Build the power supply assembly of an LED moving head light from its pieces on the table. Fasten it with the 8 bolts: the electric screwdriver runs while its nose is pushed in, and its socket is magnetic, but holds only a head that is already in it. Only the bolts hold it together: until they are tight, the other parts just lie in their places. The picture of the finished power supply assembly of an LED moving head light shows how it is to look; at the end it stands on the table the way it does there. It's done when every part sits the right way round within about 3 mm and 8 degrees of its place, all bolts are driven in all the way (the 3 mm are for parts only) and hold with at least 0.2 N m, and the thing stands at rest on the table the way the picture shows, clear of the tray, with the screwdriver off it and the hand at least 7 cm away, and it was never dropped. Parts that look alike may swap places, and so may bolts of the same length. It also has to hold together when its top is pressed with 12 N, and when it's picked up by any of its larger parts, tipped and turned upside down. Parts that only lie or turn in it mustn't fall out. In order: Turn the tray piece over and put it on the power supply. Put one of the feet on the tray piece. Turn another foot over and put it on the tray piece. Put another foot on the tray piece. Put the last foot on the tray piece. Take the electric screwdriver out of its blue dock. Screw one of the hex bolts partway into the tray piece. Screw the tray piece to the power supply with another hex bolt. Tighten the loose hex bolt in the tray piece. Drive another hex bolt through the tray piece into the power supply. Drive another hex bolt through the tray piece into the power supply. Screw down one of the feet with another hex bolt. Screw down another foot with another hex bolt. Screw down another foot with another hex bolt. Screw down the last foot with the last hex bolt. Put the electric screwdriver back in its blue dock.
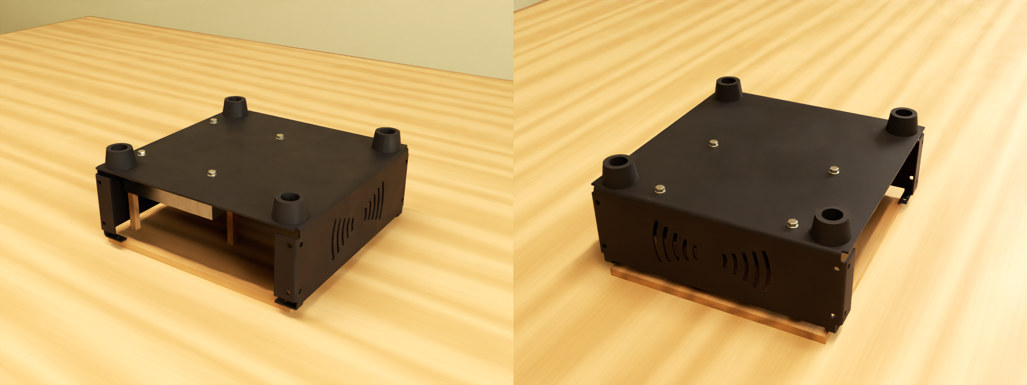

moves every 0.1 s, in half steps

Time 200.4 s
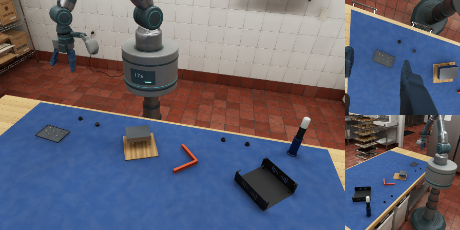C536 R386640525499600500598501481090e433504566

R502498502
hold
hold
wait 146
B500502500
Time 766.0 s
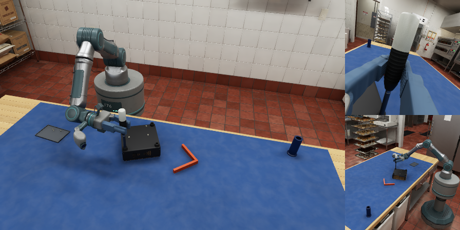C536 R463668450593501463463500407026e408606545

hold
hold
hold
hold
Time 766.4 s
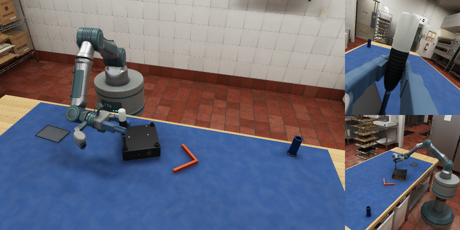C536 R463668450593501463463500407026e408606545

hold
hold
hold
hold
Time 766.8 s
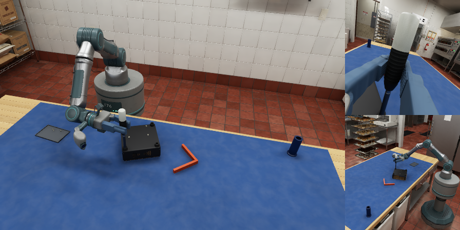C536 R463669450593501463463500407026e408606545

hold
hold
R500504504
hold
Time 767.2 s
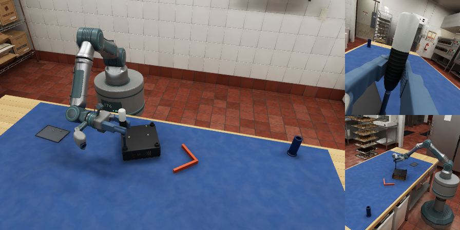C536 R463669450593501463463500407026e408606545

hold
hold
hold
hold
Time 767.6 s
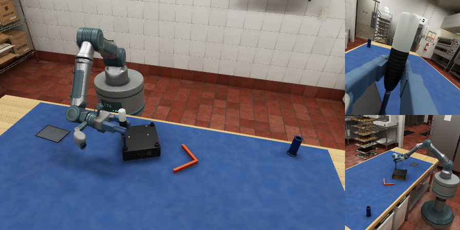C536 R463669450593501463463500407026e408606545

R500504502
hold
hold
hold
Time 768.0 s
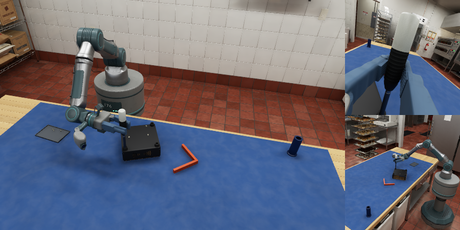C536 R463669450593501463463500407026e408606545

hold
R500504504
hold
hold
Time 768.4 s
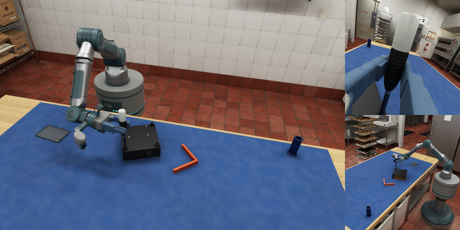C536 R463669450593501463463500407026e408606545

R500504502
hold
hold
hold
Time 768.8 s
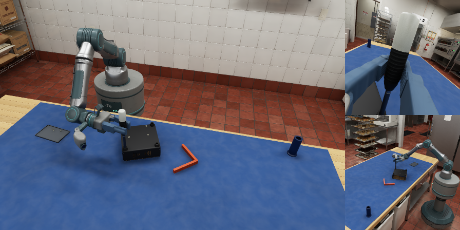C536 R463669450593501463463500407026e408606544

hold
hold
hold
hold
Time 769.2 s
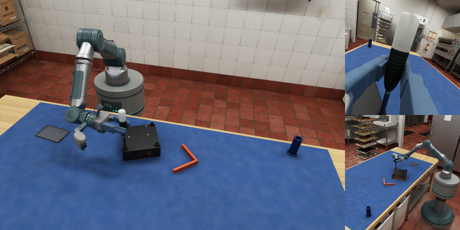C536 R463669450593501464464500407026e407606544

hold
hold
hold
hold
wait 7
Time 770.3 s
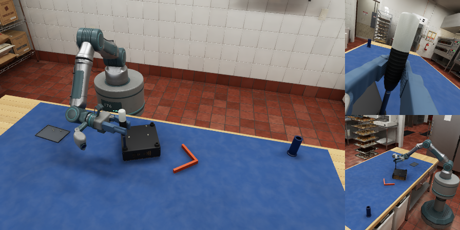C536 R463669450593501463463500407026e408606544

hold
hold
hold
hold
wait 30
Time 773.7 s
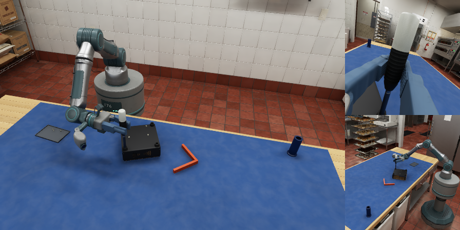C536 R463669450593501463463500407026e408606544

hold
hold
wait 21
R500500502
R502492502
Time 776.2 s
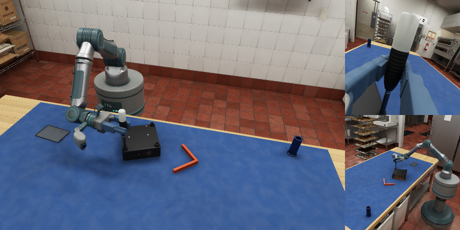C536 R463669450593501463463500407026e408606544

R502478504
R502458504
R487438509500502500500
R454442521500508500500
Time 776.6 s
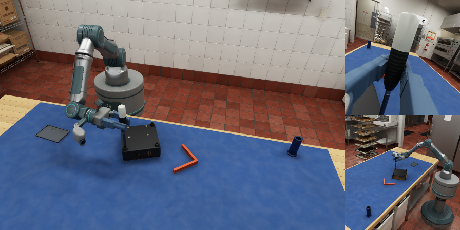C536 R463662450593501463463500407026e408601548

R423458530500514500500
R406476535500516500500
R402492536500516502500
R398498538500516502500
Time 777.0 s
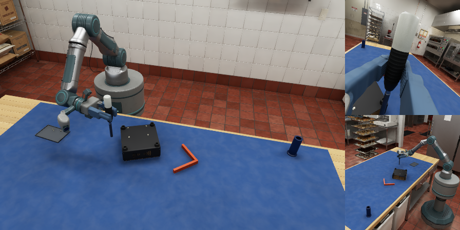C536 R444657457588502452452499412026e400592557

R397500540502516500500
R400500538502516500500
R402498538500516502500
R401498542500516502500
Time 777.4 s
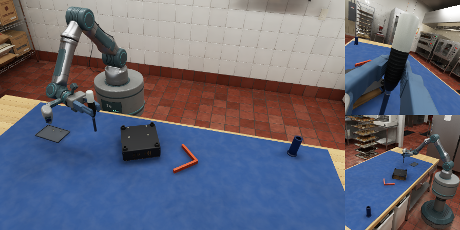C536 R425658464582503443443500418026e392587565

R399496544502518500500
R397496540502518500500
R398496538500516500500
R397498540500516500500
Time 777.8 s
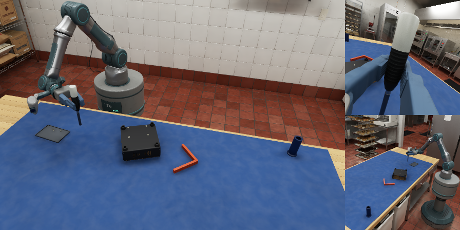C536 R401657474573503432432500427026e383584573

R399496542500518500500
R399496542502518500500
R400496538502518500500
R400498538500518502500
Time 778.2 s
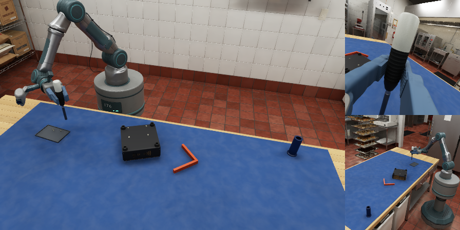C536 R379657483563504423423500437026e376582581

R400500538500518502500
R400502538500518500500
R406514537500516500500
R418542532500514500500
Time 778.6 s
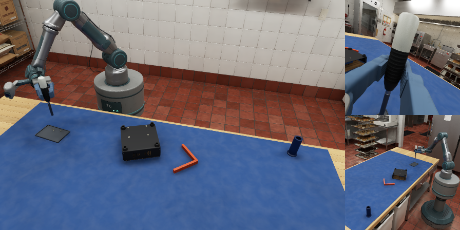C536 R358659491553504415415500447026e368583587

R437570524500512500500
R464588515
R487588507
R498570504502502500500
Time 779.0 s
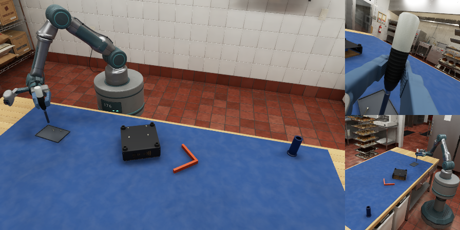C536 R349676495549504413413500451026e356593582

R502544502
R502518502
hold
R502496502
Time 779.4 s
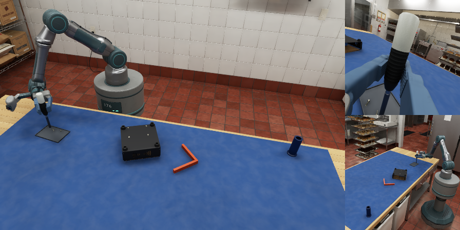C536 R348682495548504412412500452026e353597580

hold
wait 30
R506498503
R510502503
R512504503
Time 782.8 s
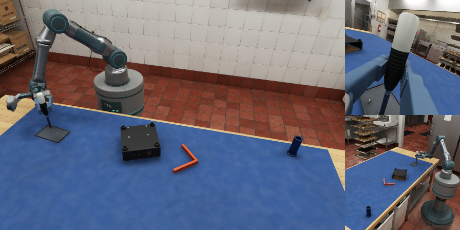C536 R349683495548504412412500452026e354597580

R512504503
R510500503
hold
hold
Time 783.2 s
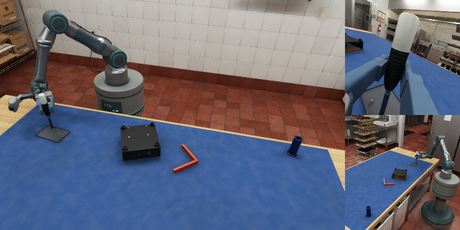C536 R351684495548504412412500452026e354597580

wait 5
R504498502
hold
R504498500
R504500500
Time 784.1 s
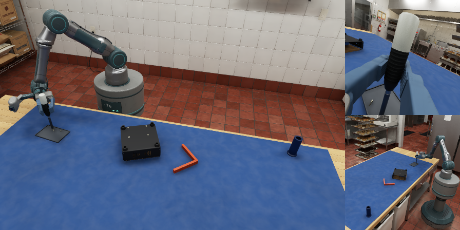C536 R351684495548504412412500452026e354597580

R504500500
R504500500
R504500500
R504500500
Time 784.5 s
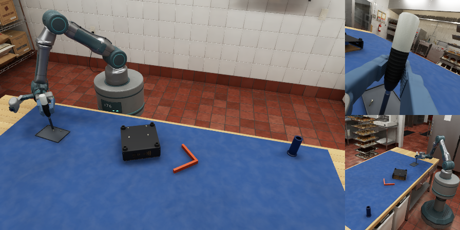C536 R351685495548504412412500452026e354598579

R502500498
R502500498
R504500500
R504500500
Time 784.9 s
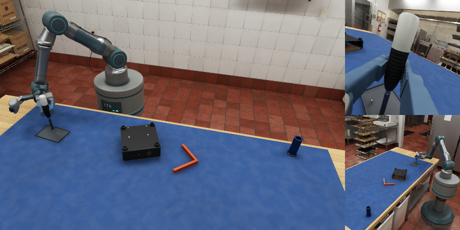C536 R351686495548504412412500452026e353598579

R502496502
R502496502
hold
hold
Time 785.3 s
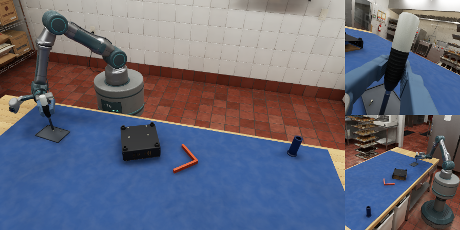C536 R351686495548504412412500452026e353598579

hold
hold
hold
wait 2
R504496500500498500500
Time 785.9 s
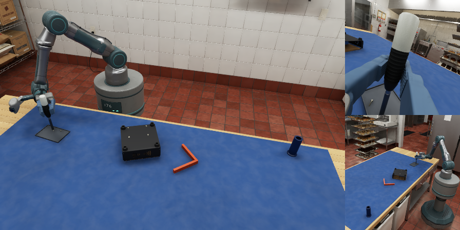C536 R352686495548504412412500452026e353598579

R508498501500496500500
R514500497500490498500
R527500491500480498500
R538500486500470500500
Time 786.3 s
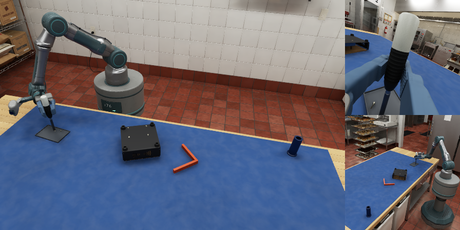C536 R355686493557504418418501443026e353600577

R542500484498466500500
R544498486498466500500
R544498486498466500500
R544498486500466500500
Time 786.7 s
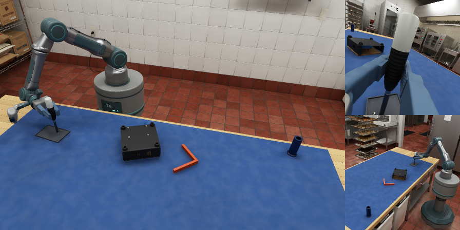C536 R364686490576504435435501424026e353605571

R543498488500466500500
R541498490498466500500
R535498491498472500500
R527498493500480500500
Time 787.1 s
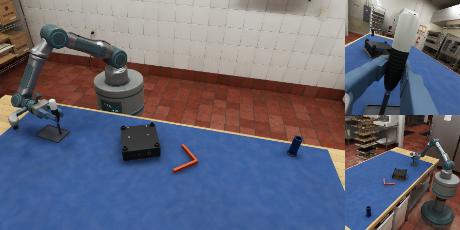C536 R371686487589505454454501411026e355611564

R516498498500490500500
hold
R502498502498500498500
hold
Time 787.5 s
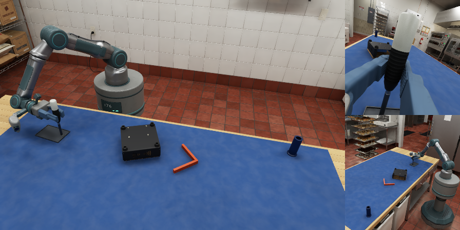C536 R372686487590504457457501410026e355612562

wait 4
R504496500
R504488502
R506478503498498502500
R515480512495490514500
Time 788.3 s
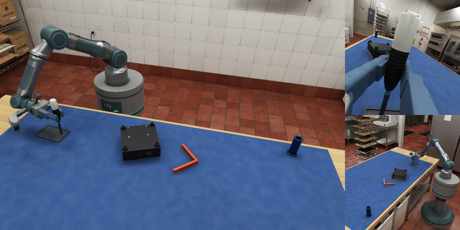C536 R372684487590504457457500410026e356611563

R530492519491480525500
R542502526487470533500
R545508533484462539500
R540512540482458540500
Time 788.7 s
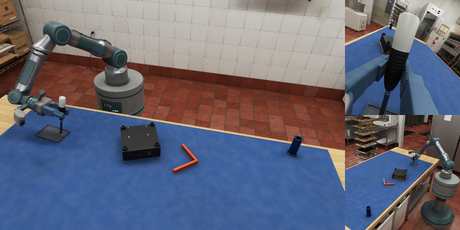C536 R380685492594522475478484404026e362605563

R534516546480456538500
R525520549480456534500
R517524552481454532500
R511524555481452532500
